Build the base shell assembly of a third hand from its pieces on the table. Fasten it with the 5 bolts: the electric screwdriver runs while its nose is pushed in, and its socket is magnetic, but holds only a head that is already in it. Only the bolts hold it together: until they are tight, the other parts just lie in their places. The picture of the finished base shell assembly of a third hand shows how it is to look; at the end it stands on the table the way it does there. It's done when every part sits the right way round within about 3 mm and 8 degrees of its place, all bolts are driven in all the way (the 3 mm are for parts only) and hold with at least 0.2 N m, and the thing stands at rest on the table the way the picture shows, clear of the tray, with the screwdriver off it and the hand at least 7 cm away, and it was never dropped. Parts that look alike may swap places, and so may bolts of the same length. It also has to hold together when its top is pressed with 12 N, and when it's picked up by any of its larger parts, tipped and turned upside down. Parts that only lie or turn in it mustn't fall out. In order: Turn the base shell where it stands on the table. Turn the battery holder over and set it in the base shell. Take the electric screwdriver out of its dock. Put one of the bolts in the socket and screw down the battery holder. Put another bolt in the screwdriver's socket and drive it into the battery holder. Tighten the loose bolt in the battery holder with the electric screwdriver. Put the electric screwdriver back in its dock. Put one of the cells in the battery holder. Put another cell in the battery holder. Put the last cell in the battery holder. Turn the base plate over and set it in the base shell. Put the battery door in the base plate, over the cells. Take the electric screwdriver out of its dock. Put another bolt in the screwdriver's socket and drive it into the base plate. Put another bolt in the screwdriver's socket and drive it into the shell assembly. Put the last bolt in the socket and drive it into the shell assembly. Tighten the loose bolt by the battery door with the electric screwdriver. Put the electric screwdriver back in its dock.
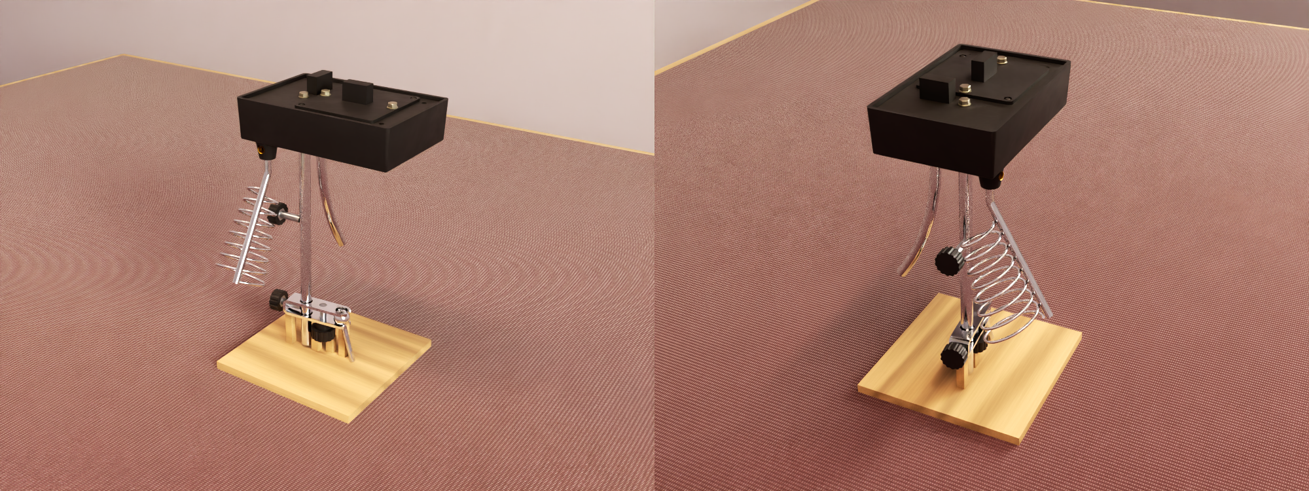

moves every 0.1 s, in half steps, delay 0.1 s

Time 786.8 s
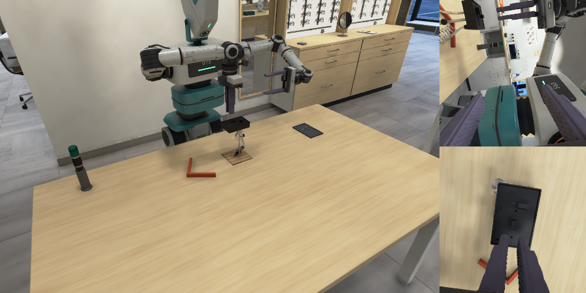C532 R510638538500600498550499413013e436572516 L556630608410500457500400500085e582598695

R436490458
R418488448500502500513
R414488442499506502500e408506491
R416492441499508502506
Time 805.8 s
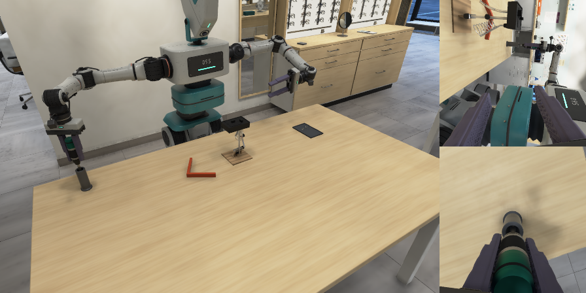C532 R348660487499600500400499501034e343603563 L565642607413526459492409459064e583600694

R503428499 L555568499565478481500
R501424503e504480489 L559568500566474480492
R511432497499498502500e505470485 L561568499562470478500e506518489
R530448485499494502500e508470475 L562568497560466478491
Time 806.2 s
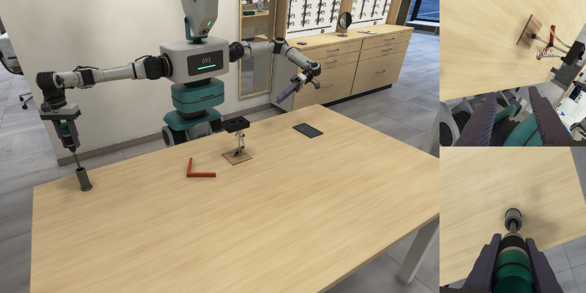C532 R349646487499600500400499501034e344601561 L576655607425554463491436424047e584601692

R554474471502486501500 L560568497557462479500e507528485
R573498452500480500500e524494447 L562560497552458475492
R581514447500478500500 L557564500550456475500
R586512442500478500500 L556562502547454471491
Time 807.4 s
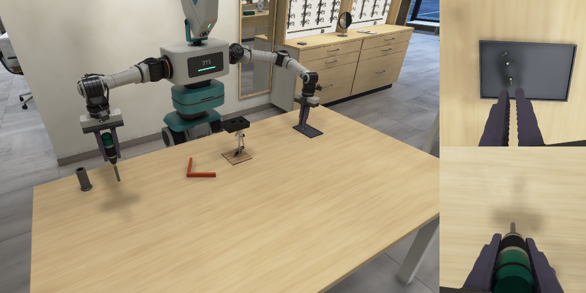C532 R404646462500600501410500456034e368600526 L613693606496600496567500426010e589617680

R594490516501482496500
R592492526501484496500
R591488530502486494500
R593486531502486492500
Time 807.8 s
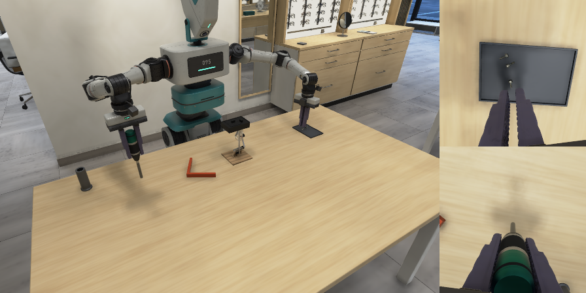C532 R422645466502600502416503446034e373600522 L613693606496600496568500426010e589617679

R598486534502486494500
R603488540502486494500
R602488542502484494500
R600488541502484492500
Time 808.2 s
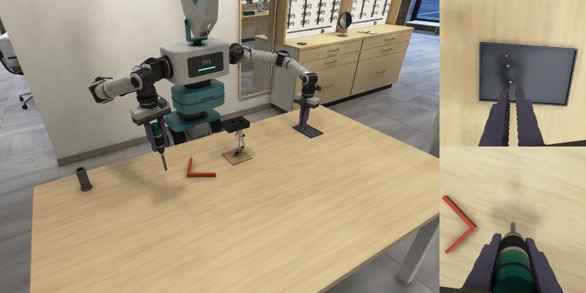C532 R444642474506600504422507437034e382601516 L613693606496600496568500426010e589617679

R599486537502486492500e553490480
R598484534502486494500
R596486534502486494500
R596490536500486494500
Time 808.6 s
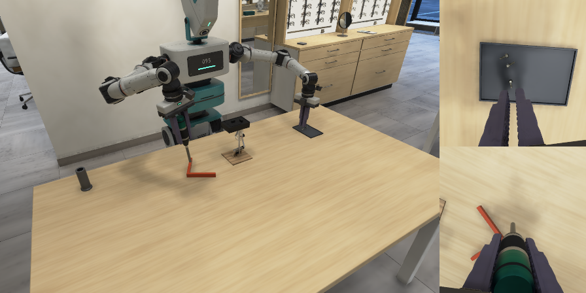C532 R467640482509599506430511429034e394599511 L613693606496600496568500426010e589616679

R594486535501486492500
R592484534501486492500
R592482534500486494500
R594482535500484494500
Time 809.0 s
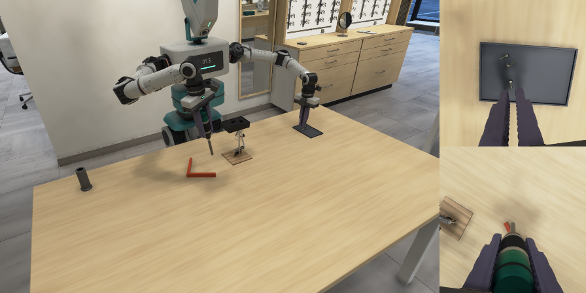C532 R488637490514599508439515422034e409599508 L613693606496600496568500426010e589616679

R598484536500484494500
R601488539500486494500
R599488537498488493500
R597488532499488491500
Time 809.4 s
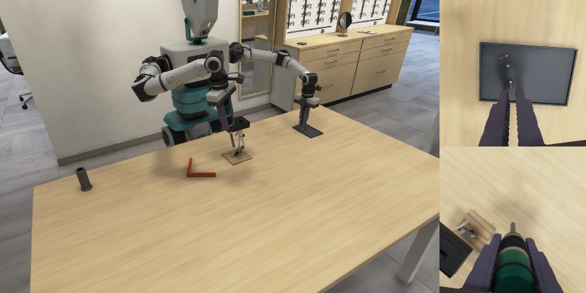C532 R510634498516598510449517416034e427596508 L613693606496600496568500426010e589616679

R580490526501488492500
R553496519499492496500
R528498509499496497500
hold
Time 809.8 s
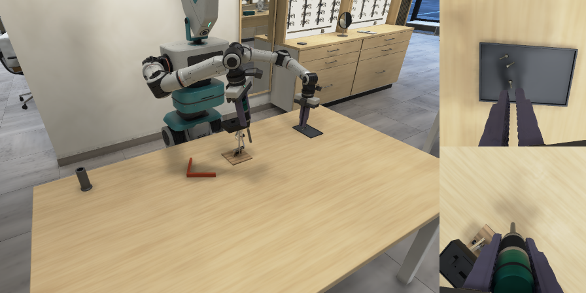C532 R526633503519597511457519412034e442594512 L613693606496600496568500426010e589616679

hold
hold
R499498502
hold
hold
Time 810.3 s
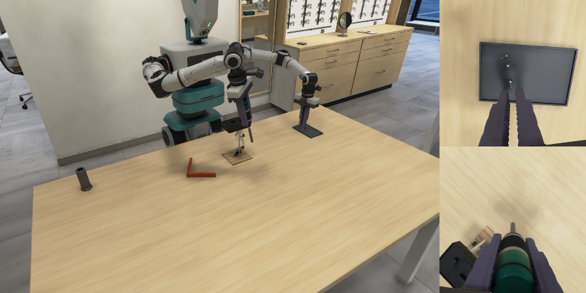C532 R526633503520597511457519412034e442594512 L613693606496600496568500426010e589616679

hold
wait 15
L499508502
L499522502500502500500
L499528502500504500500
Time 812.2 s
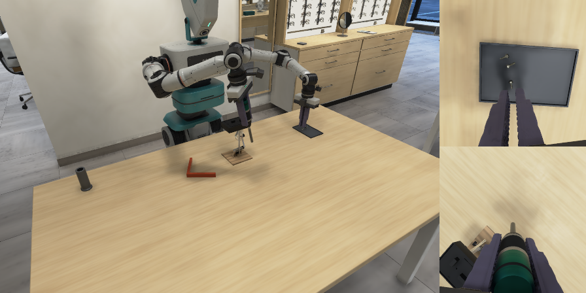C532 R526633503520597511457519412034e442594512 L613694607496600496568500426010e589616679

L499524504
L499516504
L497512501
L498510499
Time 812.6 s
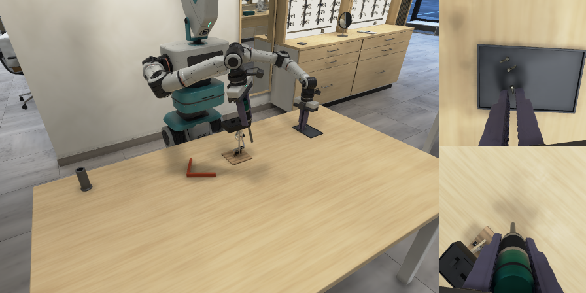C532 R526633503520597511457519412034e442594512 L613699607496600496566500425010e588618679

hold
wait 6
L500502500
L500502500500502500490
hold
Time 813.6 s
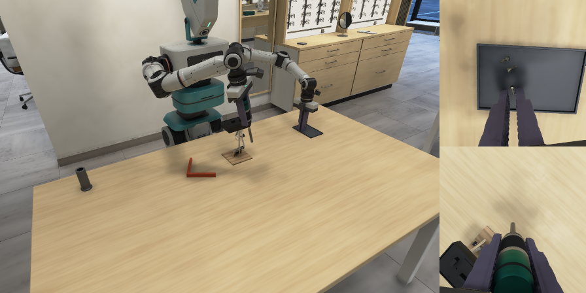C532 R526633503520597511457519412034e442594512 L612699607496600496566500425010e588618679

L500502500500500500500
hold
hold
hold
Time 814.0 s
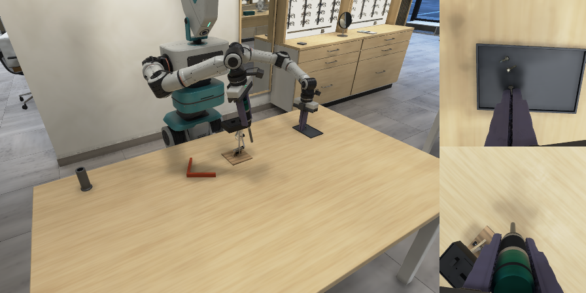C532 R526633503520597511457519412034e442594512 L612699607496600496566500425002e588618679

hold
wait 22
L498496499
L496482499499504502500
L490468491497512503500
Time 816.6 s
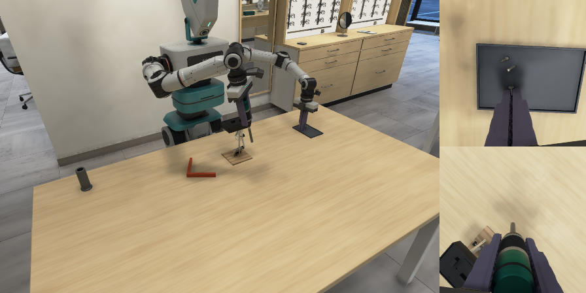C532 R526633503520597511457519412034e442594512 L612699607496600496566500425002e588618679

L476470471491528508500
L459476451487548513500
L445482431480564517500
L438482421473574518500
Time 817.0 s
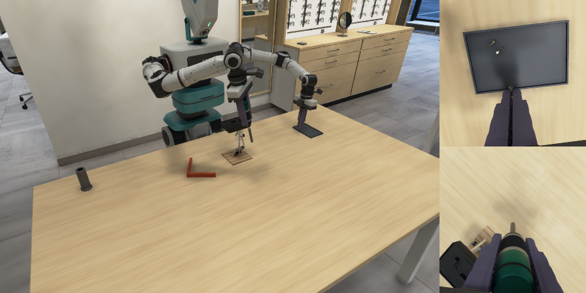C532 R526633503520597511457519412034e442594512 L607693601489599492548498412002e589618677

L431482416467576517500
L429480416464574513500
L433480417461574510500
L436480420457572509500
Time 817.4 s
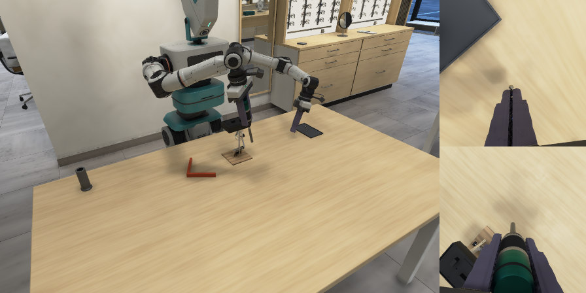C532 R526633503520597511457519412034e442594512 L592689582470593482495479402002e590625667

L433478423453570508500
L432478425449568507500
L436478424446564503500
L440478421442562502500
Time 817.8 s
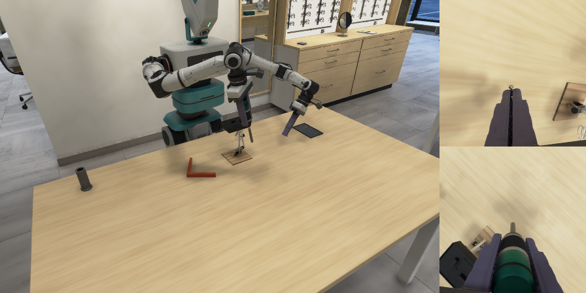C532 R526633503520597511457519412034e442594512 L575684563449581471446444437002e588633654

L438476419439560499500
L436474418435556498500
L436472420434552497500e474538445
Re496496499 L438472421432548496500
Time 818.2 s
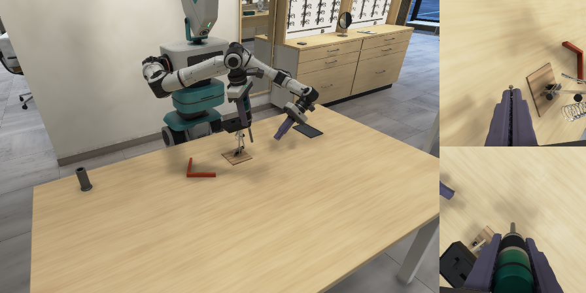C532 R526633503520597511457519412034e442594512 L562679547436568464430429490002e584638644

R500496500 L439474417429546493500e466530436
Re497496501 L440474415427542491500
L436476418425538492500
L440470421423532491500
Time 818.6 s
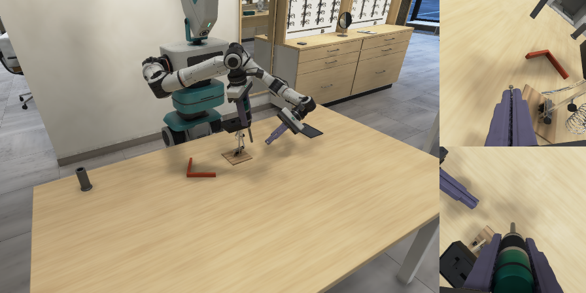C532 R526633503520597511457519412034e442594512 L547672527423547457437447557002e574646625

L441476430425528490500
L449480439434522491500
L461486453448514491500
L476490471466506493500
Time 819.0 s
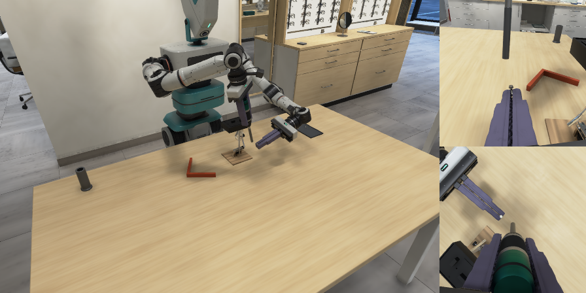C532 R526633503520597511457519412034e442594512 L536668514416529454448485584002e567648616

L489496488484502497500
hold
hold
hold
